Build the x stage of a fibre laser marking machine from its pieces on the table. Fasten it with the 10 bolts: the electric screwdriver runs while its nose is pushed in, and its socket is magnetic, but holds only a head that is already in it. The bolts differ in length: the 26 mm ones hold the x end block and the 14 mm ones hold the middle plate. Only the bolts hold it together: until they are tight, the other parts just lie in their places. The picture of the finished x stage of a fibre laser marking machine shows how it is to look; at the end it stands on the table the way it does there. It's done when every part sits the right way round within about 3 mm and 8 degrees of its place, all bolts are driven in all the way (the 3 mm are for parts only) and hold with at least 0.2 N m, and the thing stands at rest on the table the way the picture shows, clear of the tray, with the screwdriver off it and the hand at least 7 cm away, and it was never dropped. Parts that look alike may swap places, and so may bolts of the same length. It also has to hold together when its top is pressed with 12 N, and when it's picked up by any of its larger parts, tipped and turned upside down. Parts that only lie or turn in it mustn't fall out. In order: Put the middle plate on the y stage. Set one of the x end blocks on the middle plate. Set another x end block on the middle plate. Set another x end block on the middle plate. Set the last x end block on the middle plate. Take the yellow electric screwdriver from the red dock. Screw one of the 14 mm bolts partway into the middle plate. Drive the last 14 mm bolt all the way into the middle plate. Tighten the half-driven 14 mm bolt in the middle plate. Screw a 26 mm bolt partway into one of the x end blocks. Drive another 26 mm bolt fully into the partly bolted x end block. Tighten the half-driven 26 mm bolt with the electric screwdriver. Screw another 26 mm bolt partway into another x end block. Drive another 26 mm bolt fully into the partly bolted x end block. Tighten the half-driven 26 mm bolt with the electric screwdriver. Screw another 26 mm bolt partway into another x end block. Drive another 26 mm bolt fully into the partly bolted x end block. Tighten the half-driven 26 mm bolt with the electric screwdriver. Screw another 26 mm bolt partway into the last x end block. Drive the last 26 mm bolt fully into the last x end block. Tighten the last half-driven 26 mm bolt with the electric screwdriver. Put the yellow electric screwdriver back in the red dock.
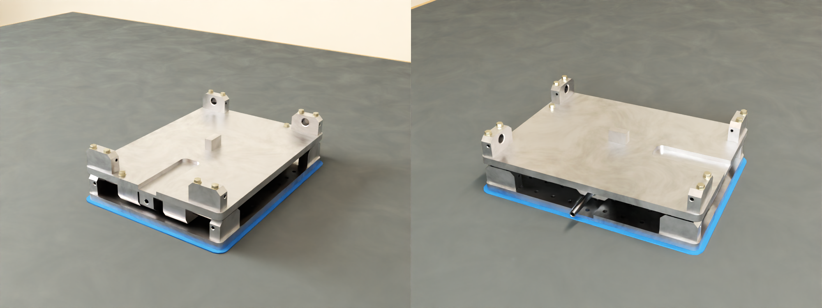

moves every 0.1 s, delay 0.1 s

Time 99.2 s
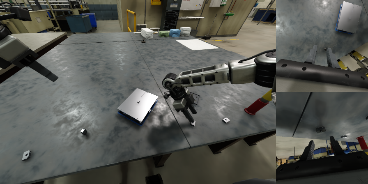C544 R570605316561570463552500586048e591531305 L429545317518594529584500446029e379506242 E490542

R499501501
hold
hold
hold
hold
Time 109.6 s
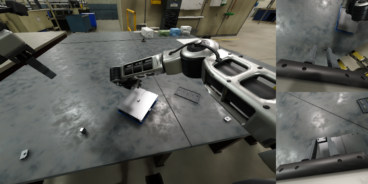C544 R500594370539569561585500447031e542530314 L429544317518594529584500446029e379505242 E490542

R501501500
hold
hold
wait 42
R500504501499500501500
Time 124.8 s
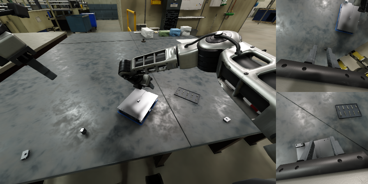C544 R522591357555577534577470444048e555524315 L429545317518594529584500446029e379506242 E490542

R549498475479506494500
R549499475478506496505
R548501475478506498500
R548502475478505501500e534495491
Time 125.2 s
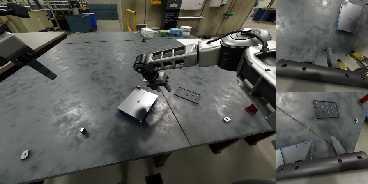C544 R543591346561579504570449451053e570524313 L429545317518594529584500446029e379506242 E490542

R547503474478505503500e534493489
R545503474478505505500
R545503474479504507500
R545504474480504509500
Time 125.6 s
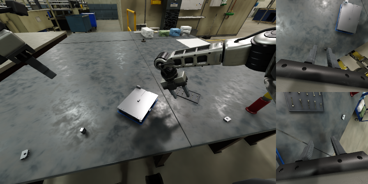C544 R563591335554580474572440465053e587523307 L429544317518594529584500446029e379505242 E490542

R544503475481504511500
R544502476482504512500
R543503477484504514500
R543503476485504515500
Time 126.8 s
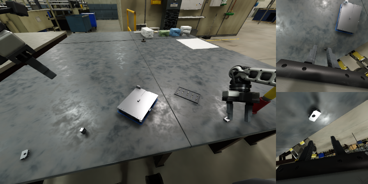C544 R617600305486569429596493474053e619534278 L429544317518594529584500446029e379505242 E490542

R517513493500501508500
R507506497
hold
hold
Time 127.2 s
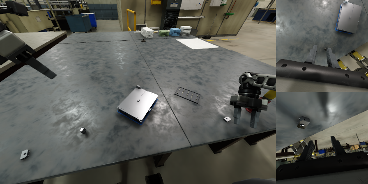C544 R622604303480568429596500473053e618536278 L429544317518594529584500446029e379505242 E490542

R500500500500500500500
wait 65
R500500500500500500503
R498499506501493500500
R495499515502482500494e491495515
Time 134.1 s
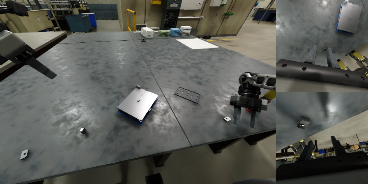C544 R621604304483568429597501477056e618536279 L429544317518594529584500446029e379505242 E490542

R493499521502475500500
R493499522502473500500
R494500521502474500500
R494500521501475500500
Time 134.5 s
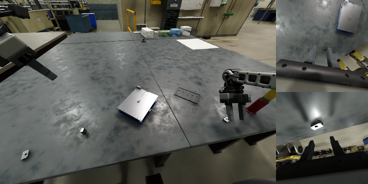C544 R618604313511570430599501516048e613535287 L429545317518594529584500446029e379506242 E490542

R494502519501478500500
R495505516500482500500
R498505510500489499500
R499502504500495499500
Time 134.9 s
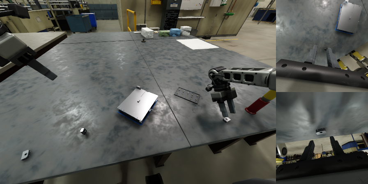C544 R617606320529570435591500541048e608535291 L429545317518594529584500446029e379506242 E490542

R500500500
hold
hold
hold
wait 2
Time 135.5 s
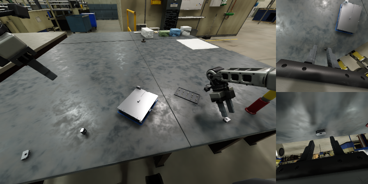C544 R617606320530570436591500542048e609535291 L429545317518594529584500446029e379506242 E490542

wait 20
R500501500500500500503
R500506499
R501512497500501501497
R501513497
R501511497
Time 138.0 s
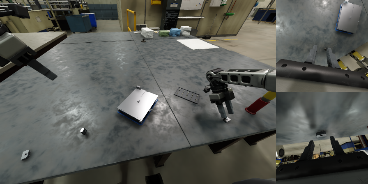C544 R617609319529570435591501542045e608537292 L429545317518594529584500446029e379506242 E490542

R501508498501500500500
R501507498
R501507498
R501506499
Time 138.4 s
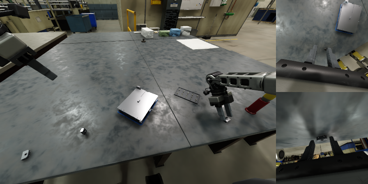C544 R617613318529571436591500542045e608538291 L429545317518594529584500446029e379506242 E490542

R501503500
hold
hold
R500501500500500500460
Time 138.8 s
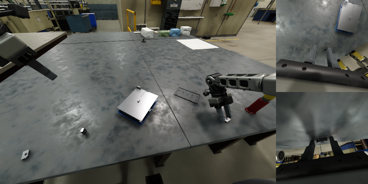C544 R617614318529571436591500541045e608539292 L429545317518594529584500446029e379506242 E490542

R500501500500500500460
R500501500500500500469
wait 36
R500498500
R498488500501500500500
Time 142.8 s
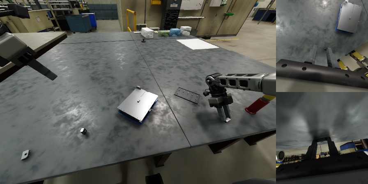C544 R617614318529571436591500541031e608538292 L429545317518594529584500446029e379506242 E490542

R491480502504502500500
R481479506509504500500
R471481509513506500500
R464483511516508499500
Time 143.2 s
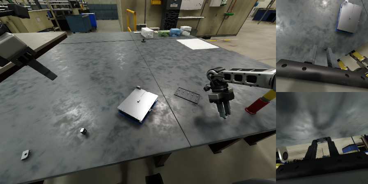C544 R610605321526579444593495536031e612533287 L429545317518594529584500446029e379506242 E490542

R459484513518510499500
R454486515520510499500
R451487516522510499500
R451489516522511499500e498491502
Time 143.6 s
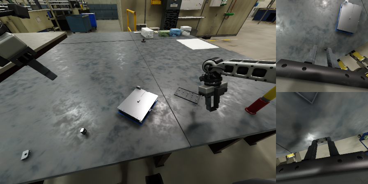C544 R590599327522592467597484519031e614530285 L429545317518594529584500446029e379506242 E490542

R451490517522511499500
R451492517522511499500
R451493517522511499500
R451493517522511499500
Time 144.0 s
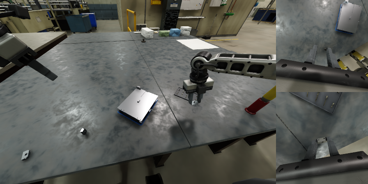C544 R569595334521598495598479497031e610528290 L429545317518594529584500446029e379506242 E490542

R451493517522510500500
R452493517522510500500e474492523
R453494517522511499500
R452495517522511499500
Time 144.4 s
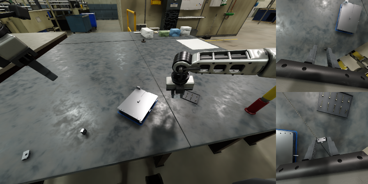C544 R547593342524594524595482475031e598526300 L429546317518594529584500446029e378506242 E490542

R452497516522511499500
R453498515522510499500
R455499515521510499500e448502521
R459503514519509499500
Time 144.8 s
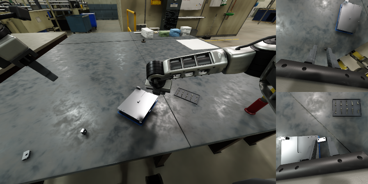C544 R527591349532581549589492456031e577526311 L429546317518594529584500446029e379506242 E490542

R467506513516508499500
R478511511512506500500
R487512509508503500500
R495507505
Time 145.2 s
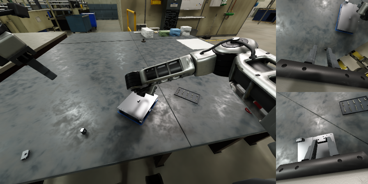C544 R516595354538571560585500447031e562530314 L429545317518594529584500446029e379506242 E490542

R499502501
hold
hold
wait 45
R503501501
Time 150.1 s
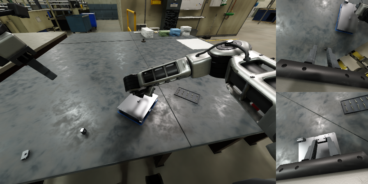C544 R516595354538570560585500447031e562530315 L429545317518594529584500446029e379506242 E490542

R513504502
R521507503499500500500
R521509503
R516510502
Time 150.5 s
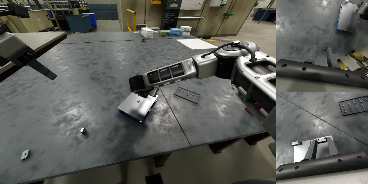C544 R523598355537571560585500447031e568531314 L429545317518594529584500446029e379506242 E490542

R511510501
R507509501
R505508501
R503507501
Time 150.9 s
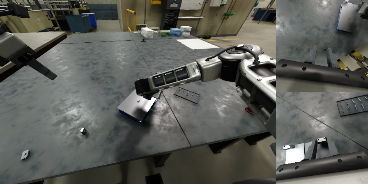C544 R526602356538571560585500447031e571533313 L429545317518594529584500446029e379506242 E490542

R501505500
R500504500499500500500
hold
R500502500500500500515
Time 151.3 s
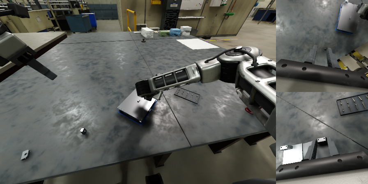C544 R527603356538571559585500447031e571534313 L429545317518594529584500446029e379506242 E490542

R500502500500500500513
hold
hold
hold
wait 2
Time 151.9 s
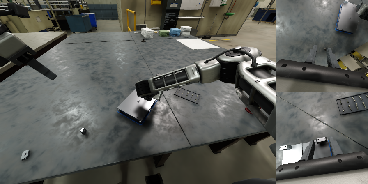C544 R527604356538571559585500447044e570534313 L429545317518594529584500446029e379506242 E490542

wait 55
L500500500500500500504
R499494498 L503513494495497500500
R497485495e500489500 L507533485487493500500
R498477493498501501500 L510545480483491501500
R500473491496504501500 L510547478482490501500
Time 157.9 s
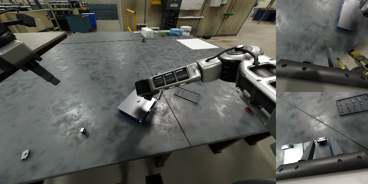C544 R526600354537571559585500447044e571531313 L431555312517597518588494453033e379507246 E490542

R503469489493506501500 L510547477481490502500
R506466487490508501500 L509546477481490503503
R509464485487509504500 L510546477482490504500e510504522
R511461483483508507500 L510546477482490505495
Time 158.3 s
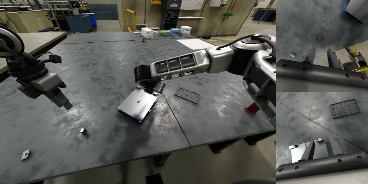C544 R528586349541579546579495439044e575524311 L435575302512599492594486470036e383509255 E490542

R513458482481506509500 L509544478483491506500
R513456483481503512500e526479486 L509543479484492506500
R512455483482500515500e528475482 L508540482487493505500
R511455483483497517500 L506537486490494505500e509523520
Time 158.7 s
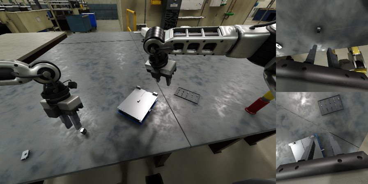C544 R533567341529594520576490436044e587515305 L439595293506595469598489486031e388515266 E490542

R510455483485494517500 L503526492493496503500
R509454485488491517500 L501511497
R507466489492493513500
R503485495496497506500
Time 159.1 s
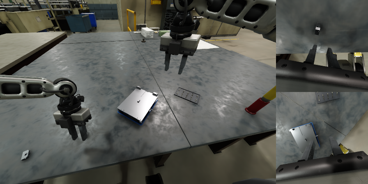C544 R537547334503600502584499446044e596512298 L441604290504592461599492491031e390520270 E490542

R500498499 L500500501
R500501500
hold
hold
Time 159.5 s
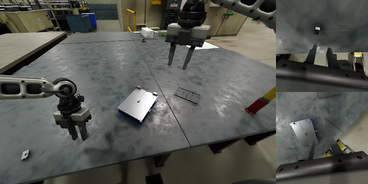C544 R538546334500600500585500447044e596512298 L441604290504592461599492491031e390520270 E490542

hold
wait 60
L500500500500500501497
L497499509498501502500
L494498520495502503500
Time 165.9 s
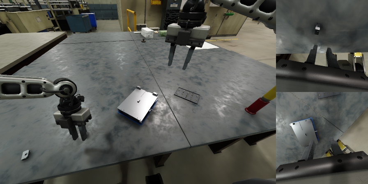C544 R538546334500600500585500447044e596512298 L440603292502592460599493491028e391520271 E490542

L493498526493502504500
L493499525494502505500
L494501521495502505500
L495504517496501503503
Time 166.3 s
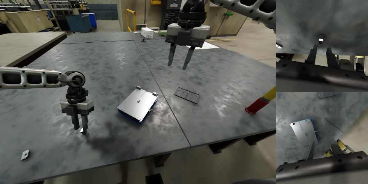C544 R538546334500600500585499447044e596512298 L437603302495588452599499488028e399522279 E490542

L496504511498501502500
L498502504499501501495
hold
hold
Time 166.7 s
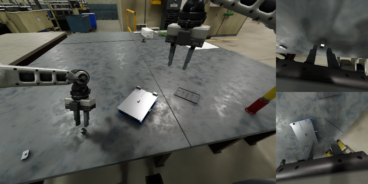C544 R538546334500600500585499447044e596512298 L436604305493586450599500487027e401524281 E490542

hold
hold
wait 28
L500504499500499500503
L500510498
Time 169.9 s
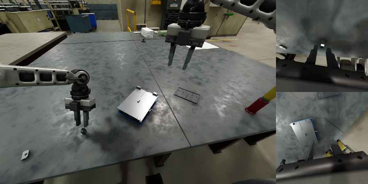C544 R538546334500600500585500447044e596512298 L436605305494586450599500488030e401524281 E490542

L500514497501499500494
L500513497501499500500
L499511497
L500509498
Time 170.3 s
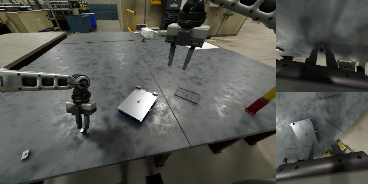C544 R538546334500600500585499447044e596512298 L436610303494587451599500489024e401527281 E490542

L500508498
L500507499
L500505499
hold
